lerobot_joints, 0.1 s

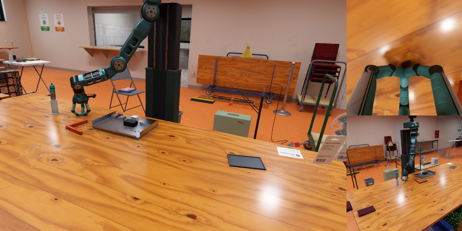R joints 50 26 47 -41 -79 -77, 298 -366 -3, 0 -1 -100, 79 61 0, 0, tips 0 -8 136, 7 4 136, -8 4 136. Torso joints 753. Base. Camera 1257 692 494, -86 -38 -34, -41 91 5
{"j1.pos": 49.6, "j2.pos": 26.3, "j3.pos": 47.0, "j4.pos": -41.0, "j5.pos": -78.9, "j6.pos": -76.7, "grip.pos": 0, "thumb_x.pos": 0.0, "thumb_y.pos": -7.7, "thumb_z.pos": 135.9, "index_x.pos": 6.7, "index_y.pos": 3.8, "index_z.pos": 135.6, "middle_x.pos": -7.8, "middle_y.pos": 4.5, "middle_z.pos": 136.1, "t1.pos": 753.0, "forward.pos": 0.0, "left.pos": 0.0, "turn_left.pos": 0.0}

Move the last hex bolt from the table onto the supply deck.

{"j1.pos": 49.7, "j2.pos": 25.9, "j3.pos": 48.1, "j4.pos": -40.8, "j5.pos": -79.5, "j6.pos": -77.4, "grip.pos": 0, "thumb_x.pos": 0.0, "thumb_y.pos": -4.8, "thumb_z.pos": 134.6, "index_x.pos": 3.6, "index_y.pos": 1.9, "index_z.pos": 133.2, "middle_x.pos": -3.6, "middle_y.pos": 1.9, "middle_z.pos": 133.2, "t1.pos": 752.9, "forward.pos": 0.1, "left.pos": 0.0, "turn_left.pos": 0.0}
